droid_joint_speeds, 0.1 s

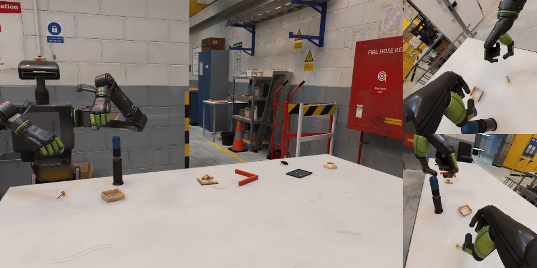R joints 89 5 -64 53 99 -72 1, 562 99 172, -31 28 -91, 61 79 4, 7, tips 18 31 107, 18 63 108, 6 43 74, -10 40 66, -22 39 60. L joints 85 49 -43 100 74 -101 26, 507 257 245, 0 1 -100, -97 26 0, 5, tips 18 -32 106, 18 -62 108, 7 -44 74, -10 -40 66, -21 -39 60. Torso joints 245. Base. Camera 1763 234 468, -92 35 -19, 35 94 1

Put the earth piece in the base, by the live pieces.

[-0.42, 0.11, -0.04, 0.16, -0.17, 0.24, -0.16, 0.92, 0.000, 0.000, 0.000, 0.000, 0.000, 0.000, 0.000, 0.000, 0.000, 0.000, 0.000, 0.000, 0.000, 0.000, 0.000, 0.00, -0.02, 0.00, -0.03, 0.00, 0.00, 0.04, 0.94, 0.000, 0.000, 0.000, 0.000, 0.000, 0.000, 0.000, 0.000, 0.000, 0.000, 0.000, 0.000, 0.000, 0.000, 0.000, 0.000, 0.000, 0.000, 0.00]
